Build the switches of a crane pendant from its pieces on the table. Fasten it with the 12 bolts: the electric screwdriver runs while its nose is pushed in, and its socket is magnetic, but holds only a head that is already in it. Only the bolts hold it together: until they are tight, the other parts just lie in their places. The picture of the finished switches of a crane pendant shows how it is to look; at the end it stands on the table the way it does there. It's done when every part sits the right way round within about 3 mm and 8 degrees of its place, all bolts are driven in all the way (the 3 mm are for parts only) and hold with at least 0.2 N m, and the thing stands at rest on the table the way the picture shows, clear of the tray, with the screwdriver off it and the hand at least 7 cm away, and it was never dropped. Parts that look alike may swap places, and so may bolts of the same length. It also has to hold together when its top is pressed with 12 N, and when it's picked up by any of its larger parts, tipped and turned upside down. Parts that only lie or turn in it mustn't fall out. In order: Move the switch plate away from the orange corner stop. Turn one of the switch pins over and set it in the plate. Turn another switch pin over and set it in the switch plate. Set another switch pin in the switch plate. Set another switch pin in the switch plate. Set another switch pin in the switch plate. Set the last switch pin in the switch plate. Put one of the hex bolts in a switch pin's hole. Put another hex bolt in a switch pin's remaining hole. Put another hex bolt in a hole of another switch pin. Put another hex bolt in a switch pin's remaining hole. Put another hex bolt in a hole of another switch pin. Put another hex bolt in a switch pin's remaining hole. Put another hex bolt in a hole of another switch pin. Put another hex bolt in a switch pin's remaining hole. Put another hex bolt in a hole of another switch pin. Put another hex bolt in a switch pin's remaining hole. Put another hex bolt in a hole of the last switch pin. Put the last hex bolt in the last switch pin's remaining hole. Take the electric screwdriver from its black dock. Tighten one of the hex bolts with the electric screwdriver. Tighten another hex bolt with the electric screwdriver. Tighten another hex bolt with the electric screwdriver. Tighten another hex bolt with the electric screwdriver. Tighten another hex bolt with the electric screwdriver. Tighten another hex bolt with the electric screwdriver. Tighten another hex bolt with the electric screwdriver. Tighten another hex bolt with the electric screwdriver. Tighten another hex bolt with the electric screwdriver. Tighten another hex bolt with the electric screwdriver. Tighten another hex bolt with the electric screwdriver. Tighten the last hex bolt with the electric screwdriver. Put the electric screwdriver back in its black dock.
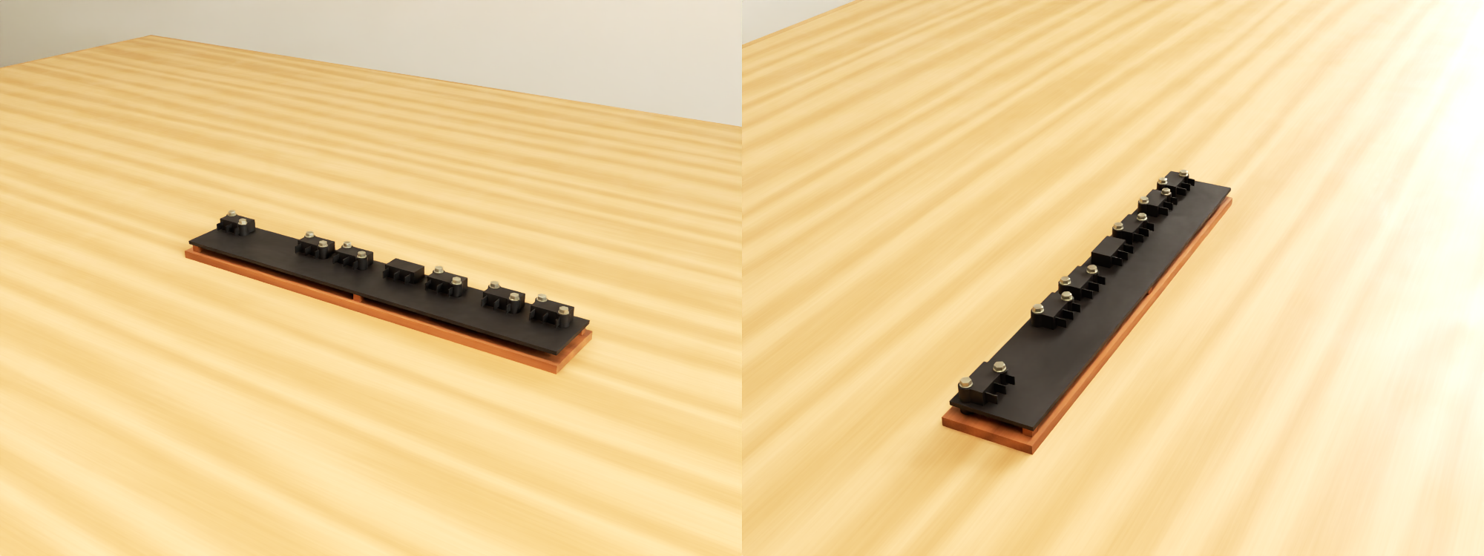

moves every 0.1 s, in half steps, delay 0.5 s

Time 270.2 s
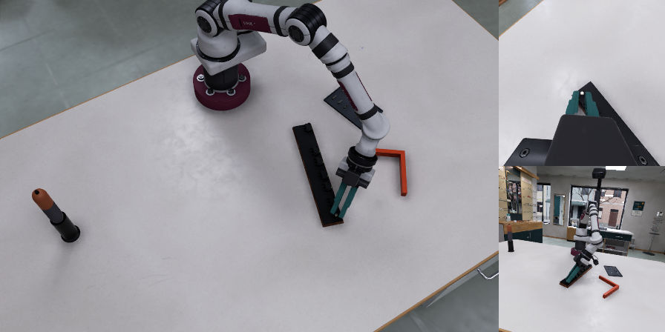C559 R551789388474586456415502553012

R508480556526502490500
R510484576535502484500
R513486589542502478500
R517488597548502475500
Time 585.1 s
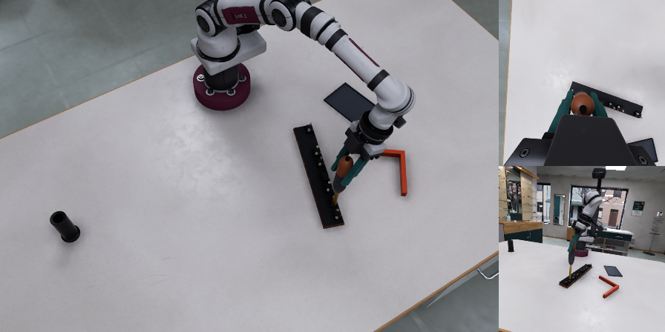C559 R549749393472595486459501591032

hold
hold
hold
hold
R500506500
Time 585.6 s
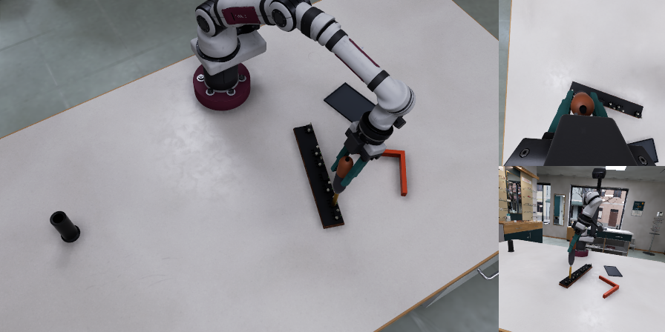C559 R549749393472595486459501591032

hold
R500504500
hold
hold
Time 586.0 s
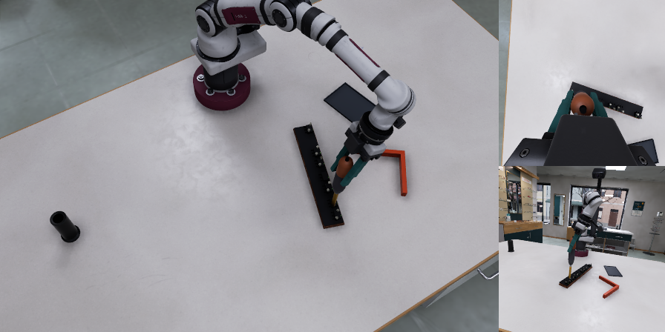C559 R549749393471595486459501591032

hold
hold
hold
hold
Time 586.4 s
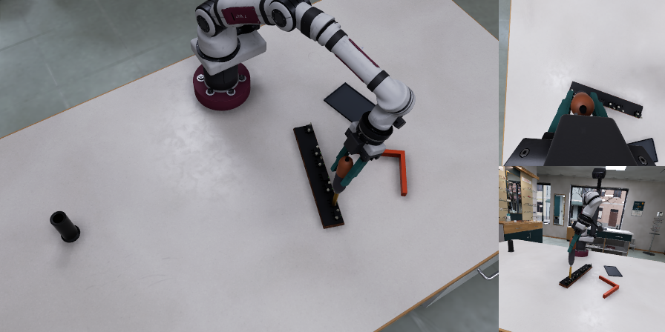C559 R549749393472595486459501591032

R500506500
hold
hold
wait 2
R500506500
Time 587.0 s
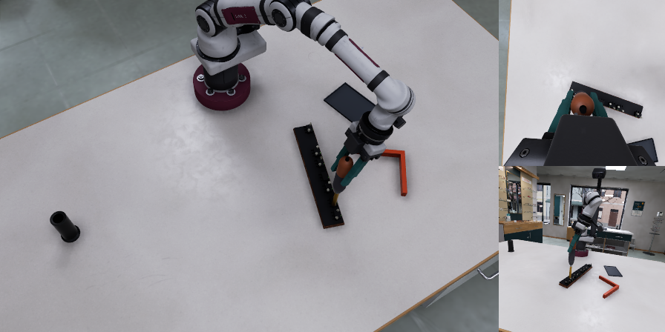C559 R549749393472595486459501591032

hold
hold
hold
hold
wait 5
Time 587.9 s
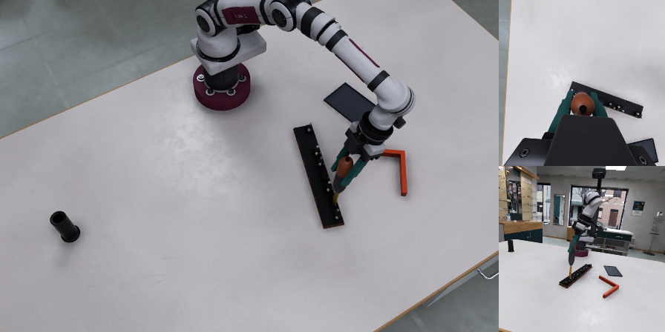C559 R549749393472595486459501591032

hold
hold
hold
hold
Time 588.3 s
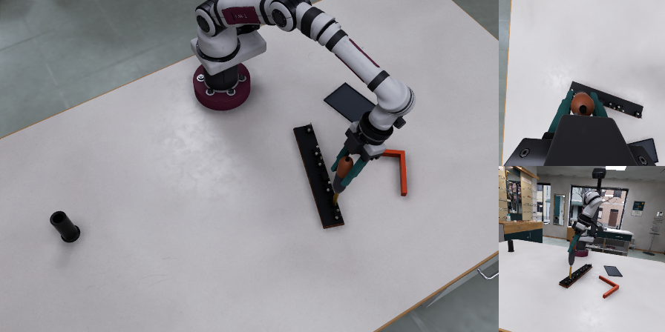C559 R549749393472595486459501591032

hold
hold
hold
hold
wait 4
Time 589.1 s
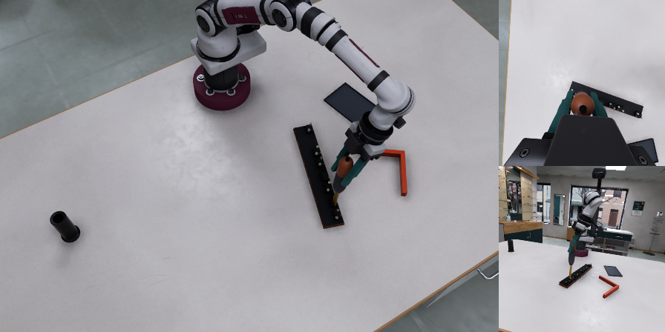C559 R549749393472595486459501591032

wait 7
R498506498
hold
R500506500
R500506500
hold
hold
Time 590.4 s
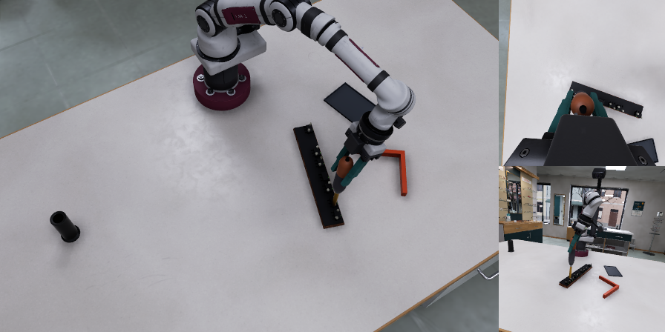C559 R549749393472595487459501591032

R500508500
hold
hold
hold
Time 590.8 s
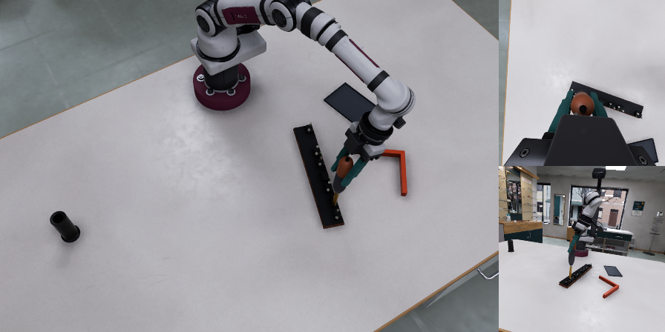C559 R549750393472595487459501591032

hold
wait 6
R498504500
R498500500
R500496500
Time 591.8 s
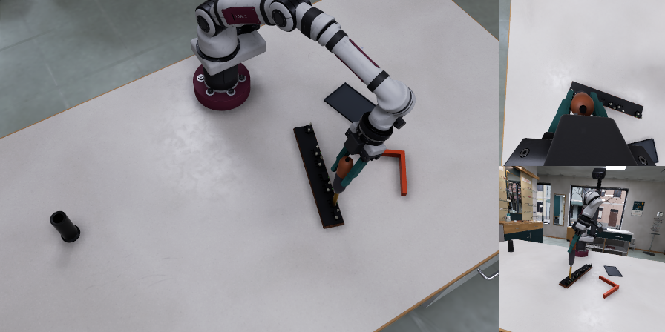C559 R549750393472595486459501591032

R500494500
R498492500
R498484498
R500480500
R500482500
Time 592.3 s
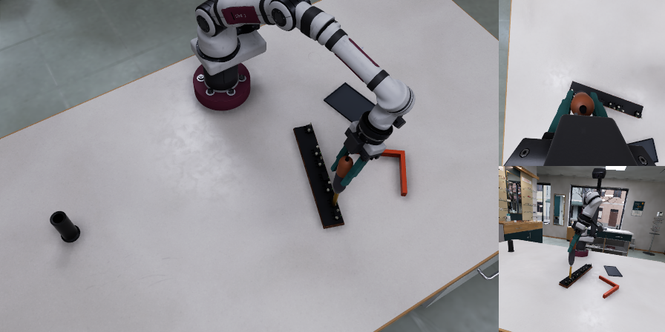C559 R549749393472595486459501591032

R500484500500498500500
R498484500
R498486500
R500490500
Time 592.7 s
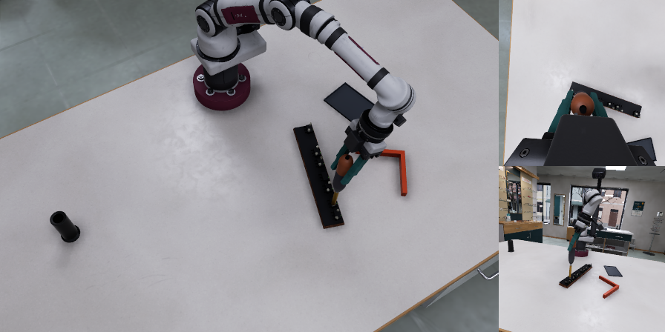C559 R549746393472595486459501591032

R500492500
hold
R500496502
hold
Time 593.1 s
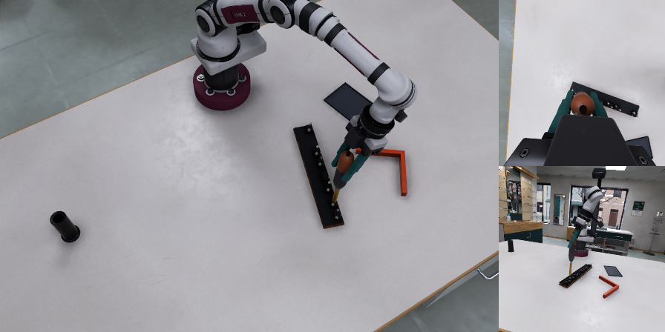C559 R548743393472595486458501591032

R500496500500498498500
hold
R500498500500500500500
R500498500
hold
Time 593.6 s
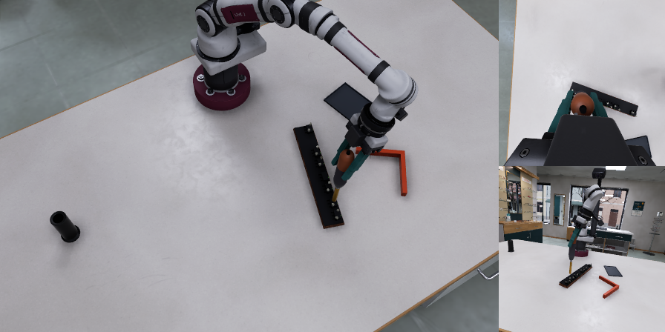C559 R548743393472595486458501591032

hold
hold
hold
hold
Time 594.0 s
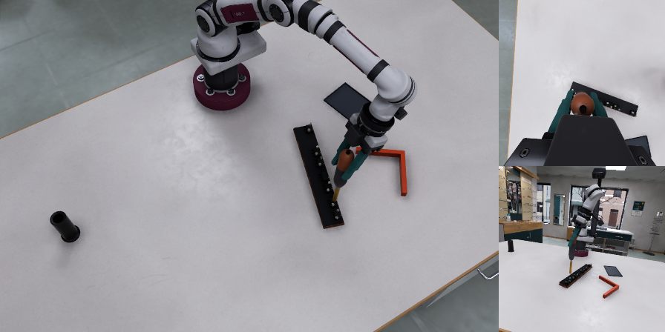C559 R548742393473595486458501591032

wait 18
R500508502
R502526502
R502524502
R502504502
hold
R500500500
R498506500
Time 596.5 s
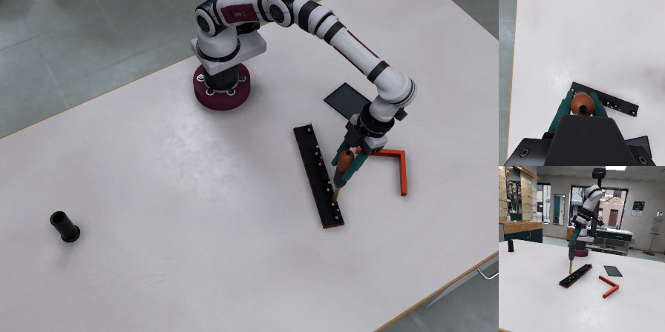C559 R548745393473595486458501591032

R498508500
R500506500
R500504500
R500502500
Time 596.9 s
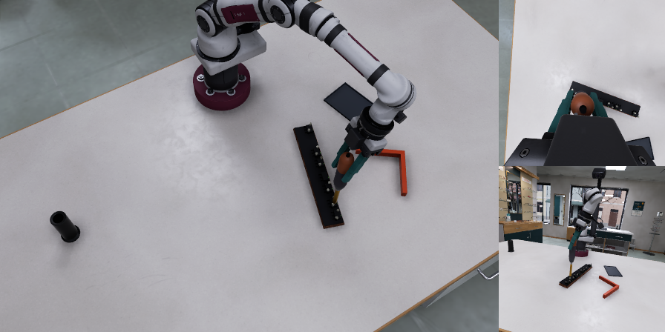C559 R549746393473595486458501591032

R500502500
R500502500
R500502500
R500502500
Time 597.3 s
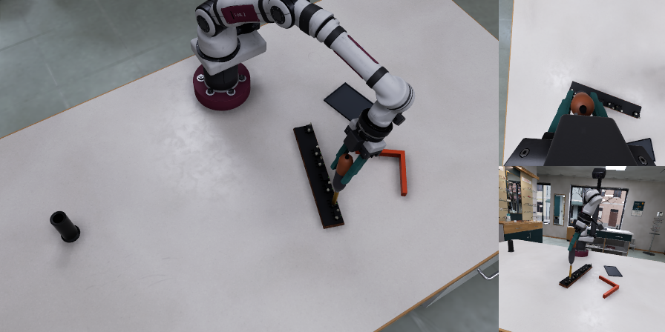C559 R548748393473595486458501591032

hold
R500502500
R500502500
R500504502
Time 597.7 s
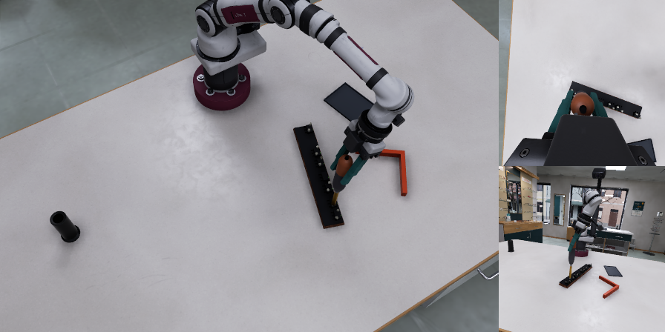C559 R548749393473595486458501591032

R500504502
R500502500
R500504500
hold
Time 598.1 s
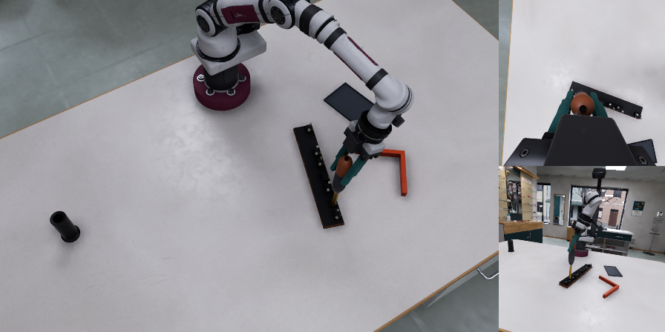C559 R548749393473595486458501591032

R500504500
R500504500
R500506500
hold
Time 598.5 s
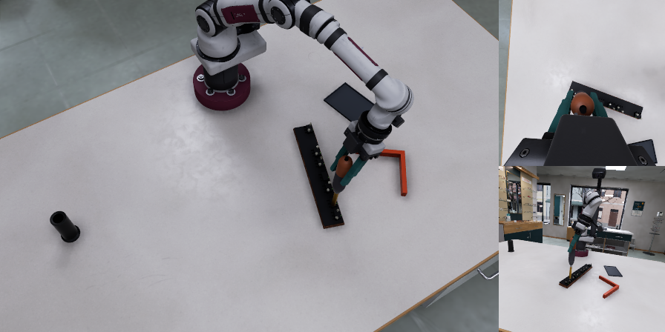C559 R548750393473595486458501591032

hold
hold
R500506500
hold
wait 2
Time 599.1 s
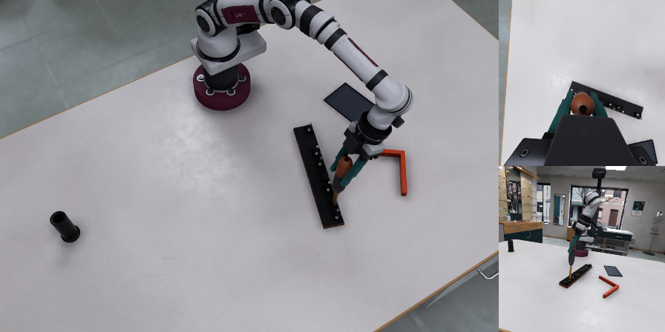C559 R549750393473595486458501591032

hold
hold
hold
hold
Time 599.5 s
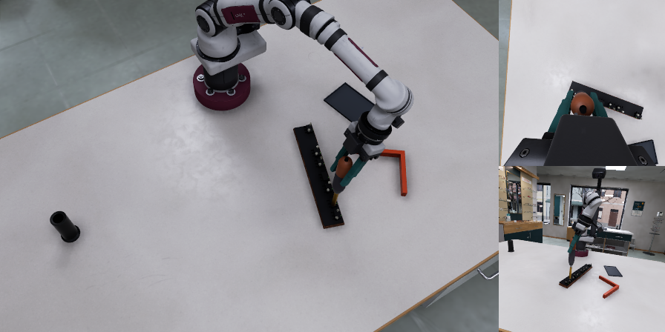C559 R549750393473595486458501591032

hold
hold
hold
R500506500
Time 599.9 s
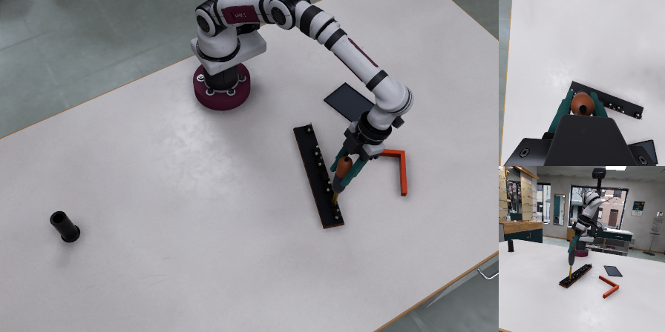C559 R549750393473595486458501591032

hold
hold
hold
hold
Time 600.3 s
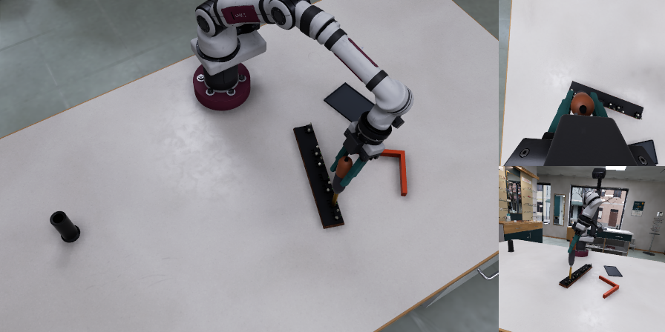C559 R549750393473595486458501591032

hold
R500506500
hold
hold
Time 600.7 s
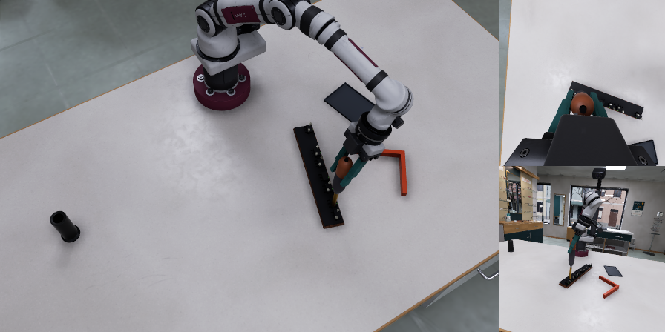C559 R549750393473595486458501591032

hold
hold
hold
hold
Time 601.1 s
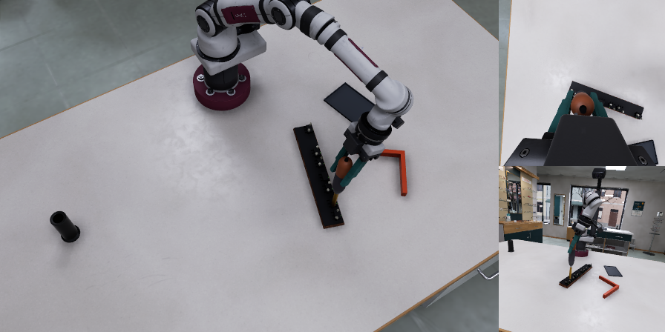C559 R549750393473595486458501591032

hold
R498506500
R498508500
R500508500
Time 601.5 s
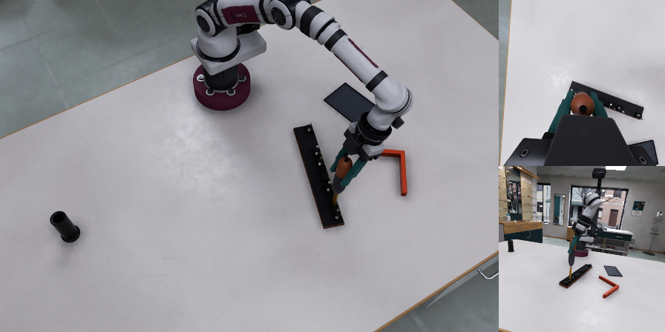C559 R549751393473595486458501591032

hold
hold
R500508500
hold
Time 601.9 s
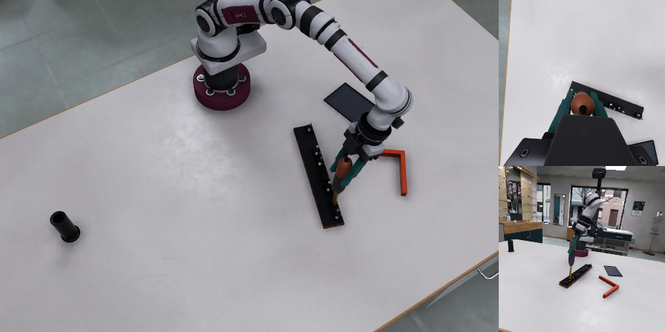C559 R548751394473595486458502591032

hold
hold
hold
hold
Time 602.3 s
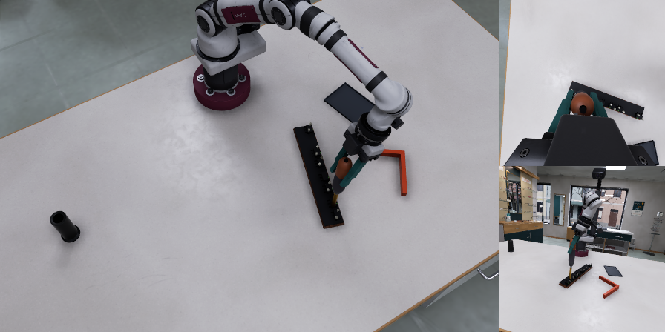C559 R549751394473595486458501591032

R498508500
hold
hold
hold
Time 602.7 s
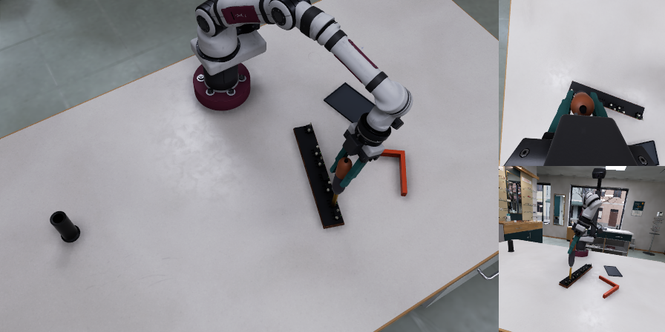C559 R549751394473595486458501591032

hold
R500508500
hold
R500508500
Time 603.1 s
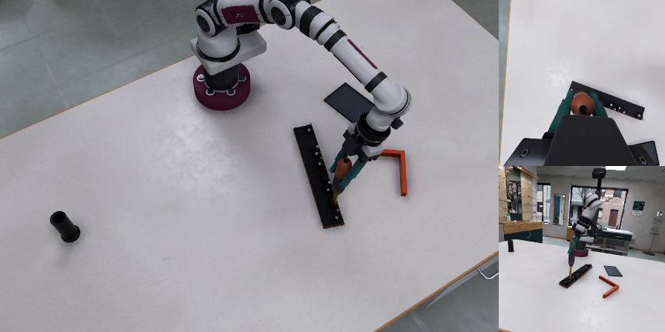C559 R548752394473595486458502591032

hold
hold
R498508500
hold
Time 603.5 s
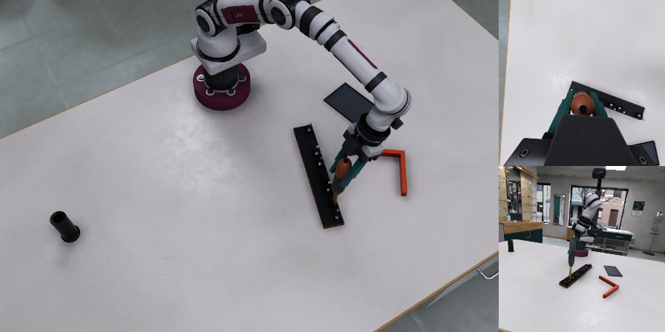C559 R548752394473595486458501591032

hold
R500508500
R500510500
hold
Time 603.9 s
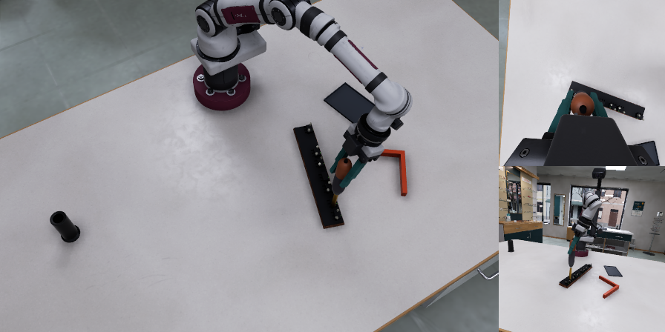C559 R549752394473595486458501591032

hold
R498508498
hold
hold
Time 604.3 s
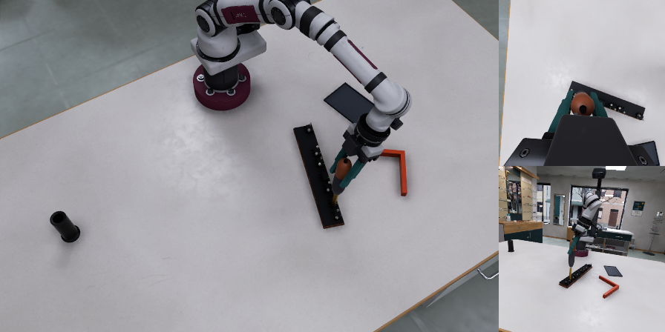C559 R549752393473595486457501590032

R500508500
hold
hold
R498510500
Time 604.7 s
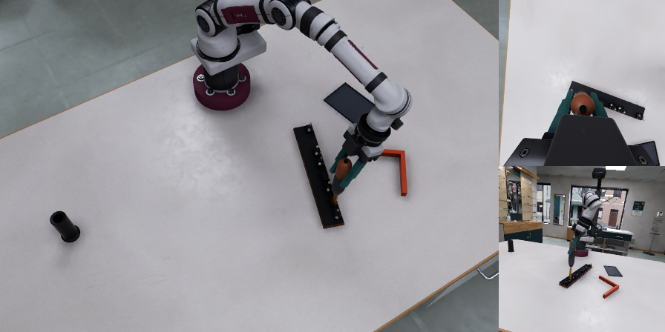C559 R548752393473595486458501591032

hold
hold
hold
hold
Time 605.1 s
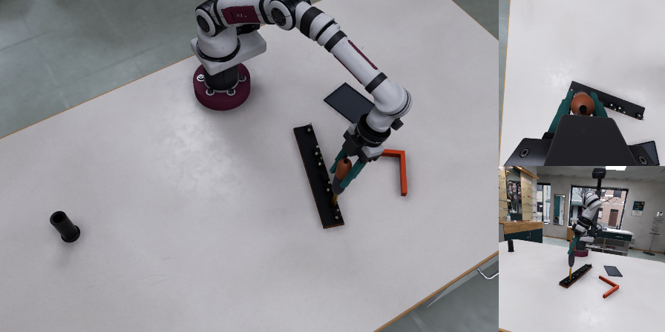C559 R549752393473595486458501591032

hold
hold
hold
hold
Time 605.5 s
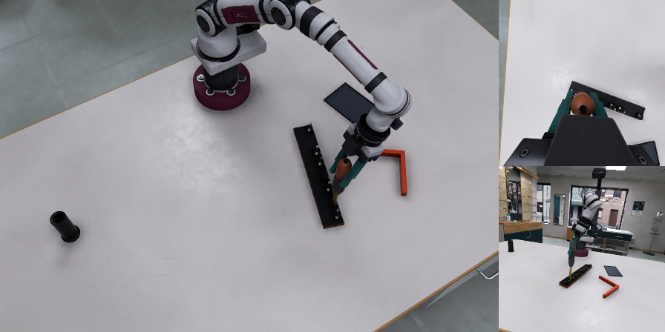C559 R548752394473595486458502591032

hold
hold
hold
hold
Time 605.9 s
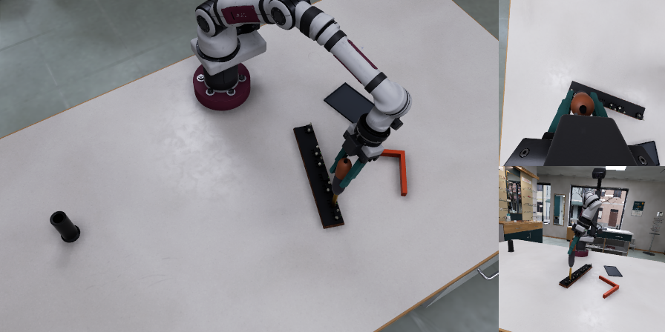C559 R548752394473595486458502591032

hold
hold
hold
hold
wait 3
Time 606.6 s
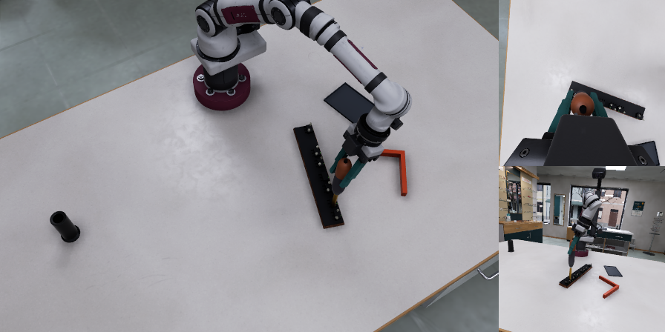C559 R548752394473595486458502591032

hold
hold
hold
hold
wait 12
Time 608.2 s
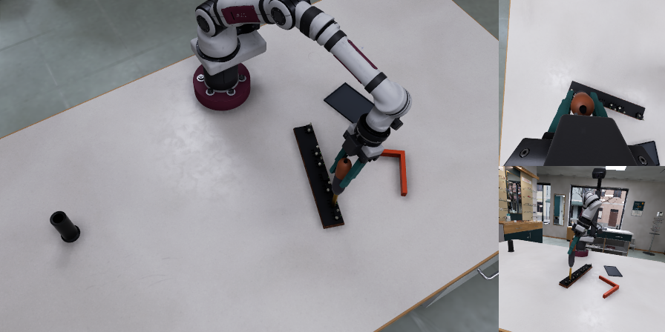C559 R548752394473595486458502591032

hold
hold
hold
hold
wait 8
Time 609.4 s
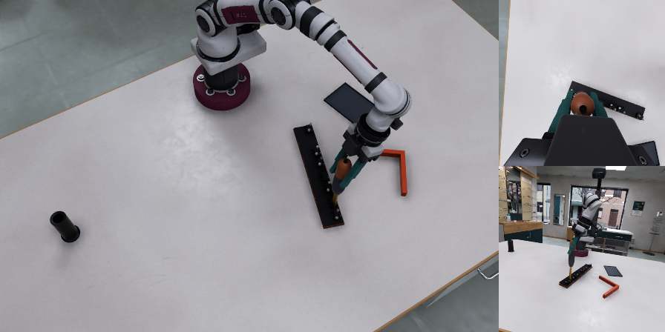C559 R548752394473595486458502591032

R500506502
R499500504498500498500
R499498513493500497500
R496498521487500497500
R496500528483500496500
R495500534481500496500
R494504538481500496500
